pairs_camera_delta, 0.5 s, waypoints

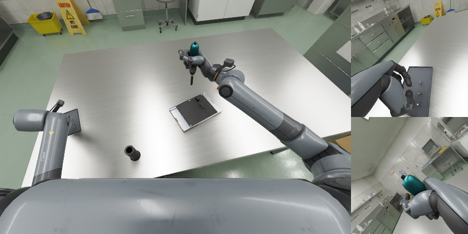R 8 -220 502, -100 5 3, -3 -92 38, 0, tips 38 59 105, 24 38 69, 6 37 69, -13 33 63. L -534 29 641, 11 35 93, 91 33 -24, 1, tips 18 -34 107, 25 -58 109, 6 -44 75, -13 -40 67. Base. Head 0 60. Camera 611, 0 -50 -87

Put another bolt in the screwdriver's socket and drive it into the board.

R: position x=+5 y=-13 z=-15 rotation rx=-3.3 ry=-0.1 rz=+2.0 thumb thumb_x=-1 thumb_y=+3 thumb_z=-1 index index_x=+0 index_y=+9 index_z=-12 middle middle_x=+1 middle_y=+8 middle_z=-10 ring ring_x=+0 ring_y=+9 ring_z=-9 | L: position x=+0 y=+0 z=+0 grip=+1 thumb thumb_x=+0 thumb_y=+0 thumb_z=+0 index index_x=+0 index_y=+1 index_z=+0 middle middle_x=+0 middle_y=+0 middle_z=-1 ring ring_x=+0 ring_y=+0 ring_z=+0 | base forward=+0 left=+0 turn_left=+0.0 | head pan=-0.1 tilt=+0.0
